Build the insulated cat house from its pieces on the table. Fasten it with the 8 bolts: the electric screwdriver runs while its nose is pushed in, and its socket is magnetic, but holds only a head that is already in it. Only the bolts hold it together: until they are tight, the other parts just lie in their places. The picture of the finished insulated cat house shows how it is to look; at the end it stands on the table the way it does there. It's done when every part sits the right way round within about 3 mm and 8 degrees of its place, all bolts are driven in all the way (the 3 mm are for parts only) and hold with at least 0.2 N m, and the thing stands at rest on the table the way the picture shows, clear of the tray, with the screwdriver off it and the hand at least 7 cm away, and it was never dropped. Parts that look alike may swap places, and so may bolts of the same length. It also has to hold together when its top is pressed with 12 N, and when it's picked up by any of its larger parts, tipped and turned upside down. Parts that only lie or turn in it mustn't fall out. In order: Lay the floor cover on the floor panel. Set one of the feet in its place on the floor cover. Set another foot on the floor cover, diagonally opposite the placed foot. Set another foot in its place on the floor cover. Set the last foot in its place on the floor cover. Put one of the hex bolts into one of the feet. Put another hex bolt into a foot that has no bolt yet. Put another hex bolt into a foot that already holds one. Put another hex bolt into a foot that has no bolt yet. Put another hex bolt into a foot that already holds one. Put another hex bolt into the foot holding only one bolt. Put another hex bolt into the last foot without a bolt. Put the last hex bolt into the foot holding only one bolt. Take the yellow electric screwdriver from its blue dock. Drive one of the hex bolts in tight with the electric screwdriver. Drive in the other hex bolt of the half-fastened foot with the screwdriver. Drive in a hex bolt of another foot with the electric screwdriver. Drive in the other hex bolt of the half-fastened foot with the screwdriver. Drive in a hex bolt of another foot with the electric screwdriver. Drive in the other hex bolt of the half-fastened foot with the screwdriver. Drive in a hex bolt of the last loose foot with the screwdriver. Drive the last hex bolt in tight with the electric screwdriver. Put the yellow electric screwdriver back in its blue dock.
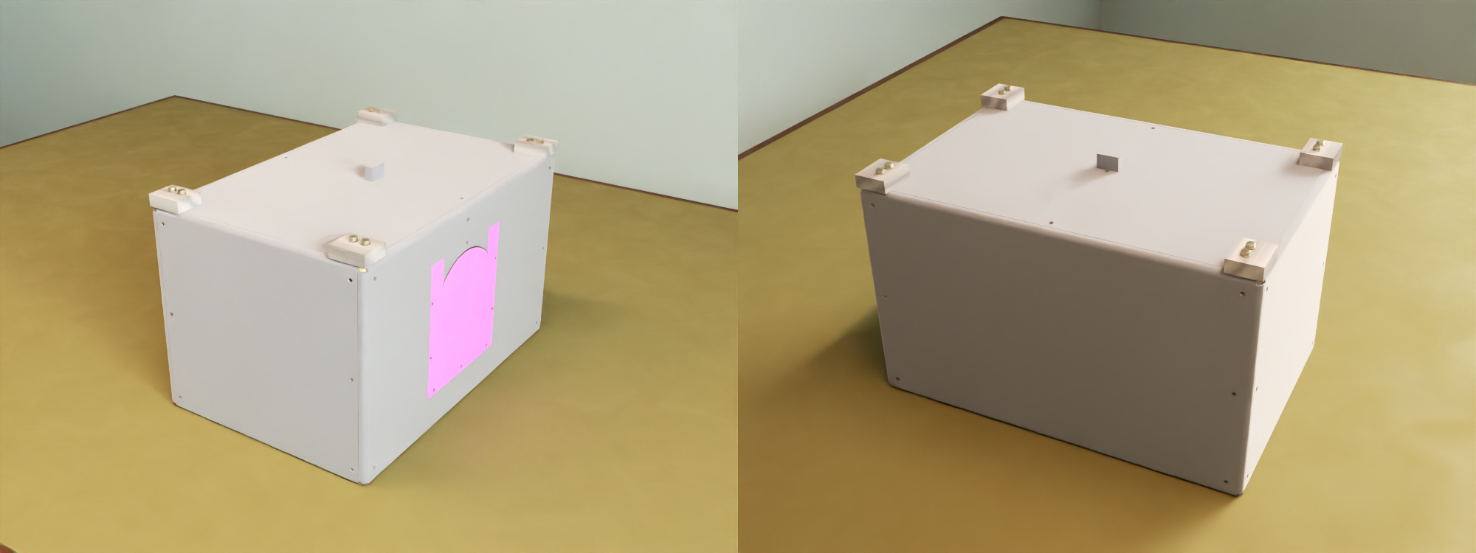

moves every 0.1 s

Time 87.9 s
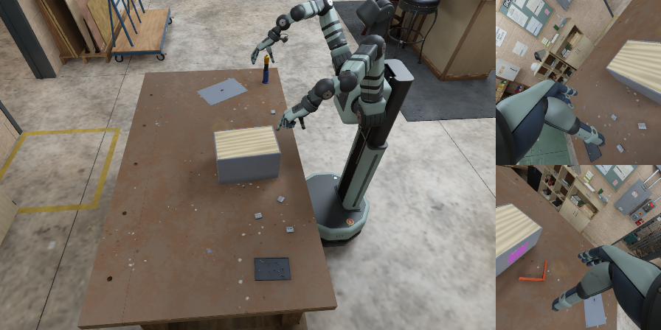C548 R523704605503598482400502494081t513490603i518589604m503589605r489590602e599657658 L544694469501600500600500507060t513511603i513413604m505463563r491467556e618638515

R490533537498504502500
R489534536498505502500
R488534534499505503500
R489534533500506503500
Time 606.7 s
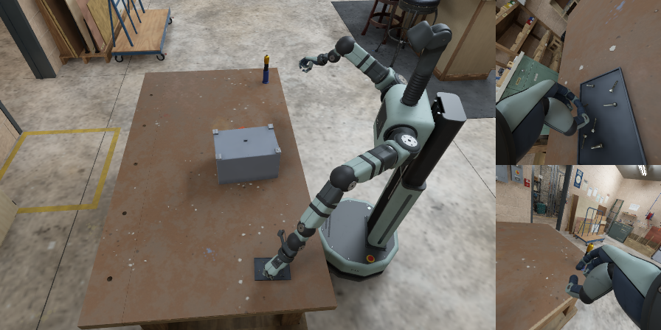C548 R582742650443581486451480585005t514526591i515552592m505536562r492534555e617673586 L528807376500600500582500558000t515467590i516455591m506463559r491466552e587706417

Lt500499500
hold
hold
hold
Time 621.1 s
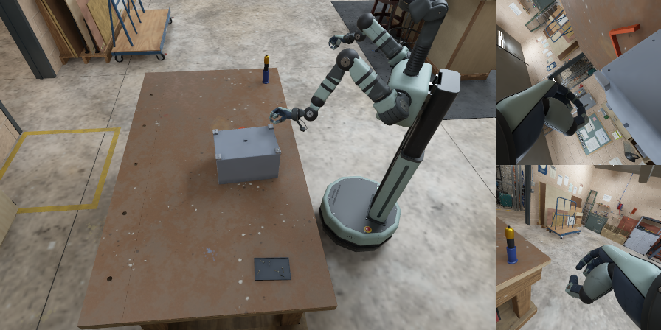C548 R635742718441581498470480593005t514526591i515552592m505536562r492534555e656673648 L532750546414531460543506410000t515467590i516456592m506463559r491466552e611669550

hold
hold
L501499500
L501499501498501501500
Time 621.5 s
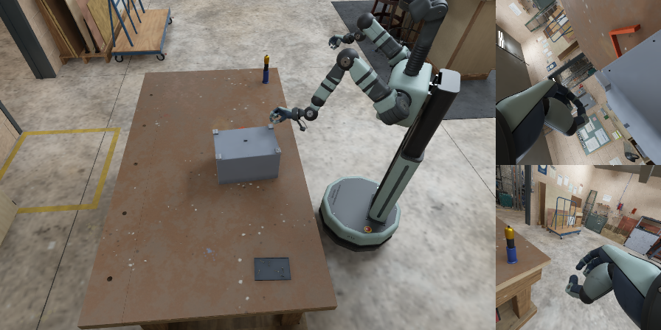C548 R635742718441581498470480593005t514526591i515552592m505536562r492534555e656673648 L532750546414531460543506410000t515467590i516456592m506463559r491466552e611669550

L500501503497501502500
L500503505496501502500
L500506505496501502500
L500508504496501502500
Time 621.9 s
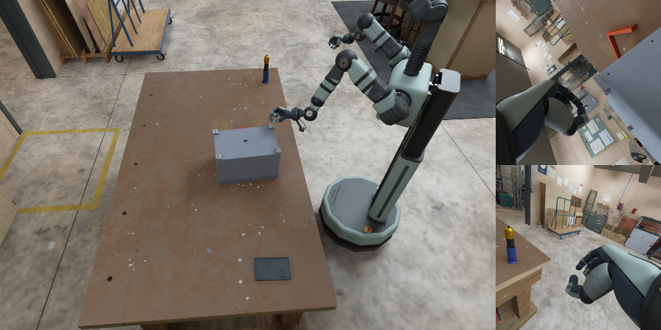C548 R635742718441581498470480593005t514526591i515552592m505536562r492534555e656673648 L531752549412526460542502409000t515467590i516456592m506463559r491466552e610671551

L500511501497501501500
L500511500498501501500
L500509499
L501506498
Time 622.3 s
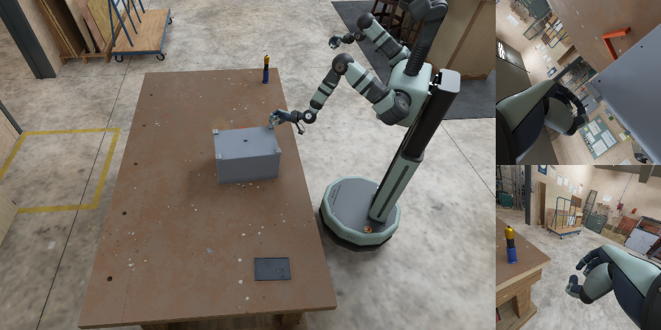C548 R635742718441581498470480593005t514526591i515552592m505536562r492534555e656673648 L531756549411524460541500409000t515467590i516456592m506463559r491466552e607676552

hold
hold
hold
L501500499
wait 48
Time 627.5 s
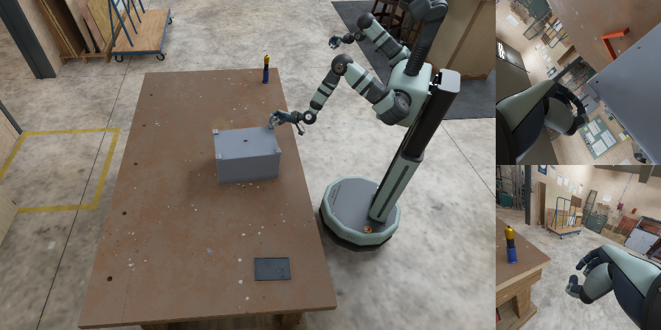C548 R635742718441581498470480593005t514526591i515552592m505536562r492534555e656673648 L531756549411524460541500409000t515467590i516456592m506463559r491466552e607677551

L501500500501500499500
L502500500502500498500
L503500501504500497500
L503502501505500496500
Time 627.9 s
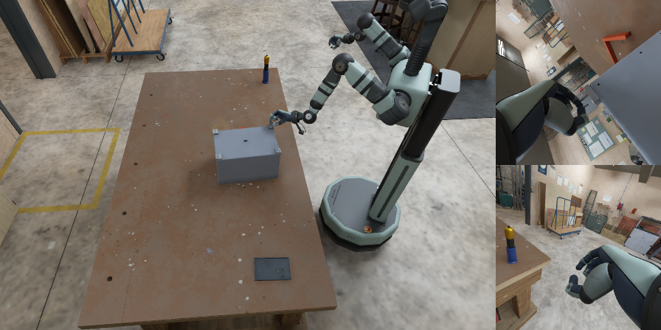C548 R635742718441581498470480593005t514526591i515552592m505536562r492534555e656673648 L532757550412528461541502409000t515467590i516456592m506463559r491466552e608676552

L502503500505500496500
L501502500504500497500
L500501500
hold
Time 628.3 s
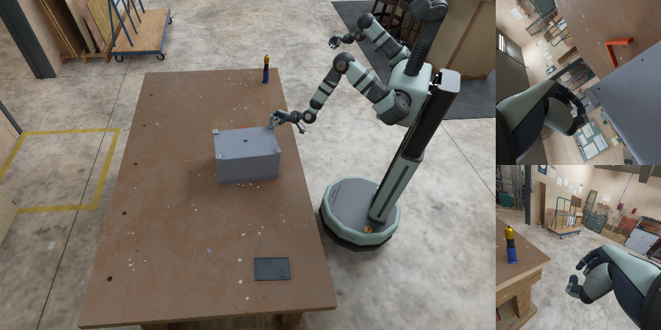C548 R635742718441581498470480593005t514526591i515552592m505536562r492534555e656673648 L532758550413533463541504409000t515467590i516456592m506463559r491466552e608675552

L501500499
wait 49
L501499499499500500500
L501499499495500499500e500497498
L501499499493500498500e500495496
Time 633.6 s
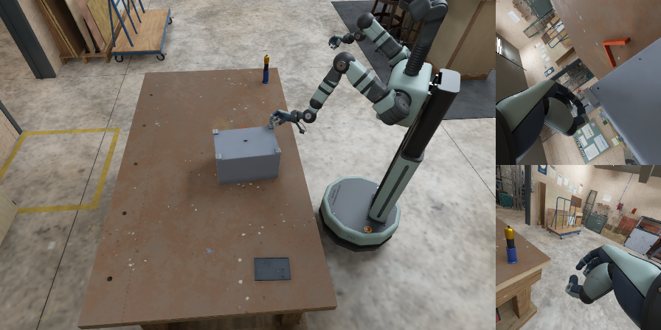C548 R635742718441581498470480593005t514526591i515552592m505536562r492534555e656673648 L532758550414532461541500409000t515467590i516456592m506463559r491466552e608674552

L500500499495500498500
hold
hold
L501499499
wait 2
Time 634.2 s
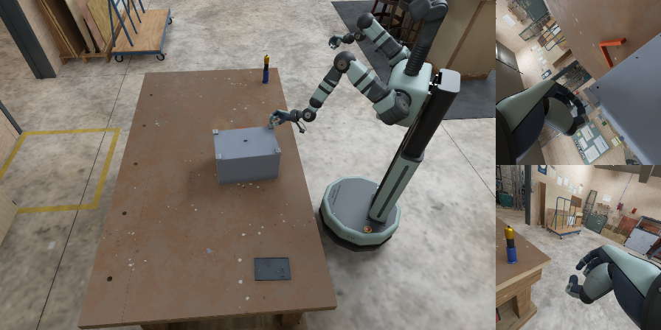C548 R635742718441581498470480593005t514526591i515552592m505536562r492534555e656673648 L532758550414532460541497409000t515467590i516456592m506463559r491466552e609673551

hold
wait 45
L501500499499500501500
L501500499498500502500
L501500499498500503500
